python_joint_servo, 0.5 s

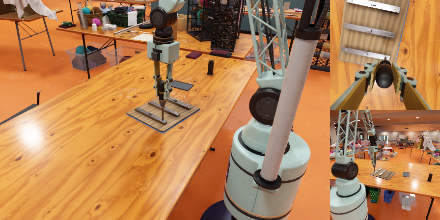R joints 5 13 135 0 32 96, 506 -40 181, 1 0 -100, -98 19 -1, 35. Torso joints 5. Base. Camera -7 943 728, 39 -77 -50, -89 -46 1
arm.servo_j([0.091, 0.229, 2.361, 0.008, 0.551, 1.671])
arm.gripper.move(0.035)
torso.move(0.005)
base.move(0.000, 0.000, 0.000)

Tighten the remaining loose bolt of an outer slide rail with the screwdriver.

arm.servo_j([0.086, 0.235, 2.366, -0.007, 0.543, 1.689])
arm.gripper.move(0.000)
